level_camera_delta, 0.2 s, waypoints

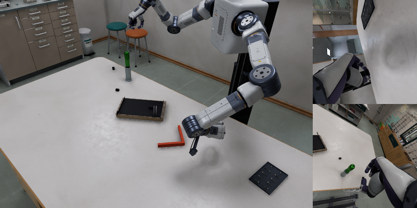R -129 516 1521, 0 100 0, -93 0 -36, 9, tips 17 30 106, 18 65 108, 6 44 74, -10 40 66, -21 39 59. L 271 773 830, 14 64 75, -98 -4 22, 7, tips 15 -32 124, 16 -63 125, 6 -45 62, -10 -43 56, -22 -42 51. Base. Camera 856, 0 59 81, 100 0 0

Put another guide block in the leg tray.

R500500500500500500501t500500500i500500500m500500500r500501500l500499500 L472497502503519519493t501492497i501509497m500501501r500500500l501501500 B500500500
